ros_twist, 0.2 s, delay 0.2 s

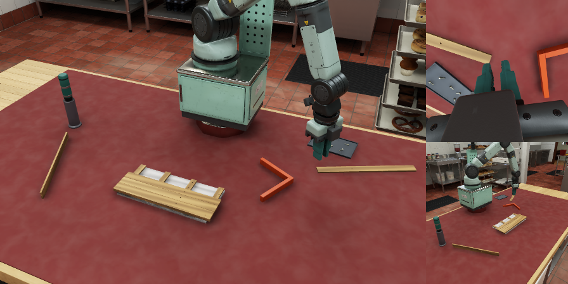R 177 382 96, -7 4 -100, 81 -58 -8, 15. Camera 1157 458 811, -74 -32 -59, -39 92 -1

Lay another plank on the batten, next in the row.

twist: {linear: {x: -0.104, y: 0.149, z: -0.029}, angular: {x: 0.00, y: 0.00, z: 1.13}}
gripper: {position: 0.036}
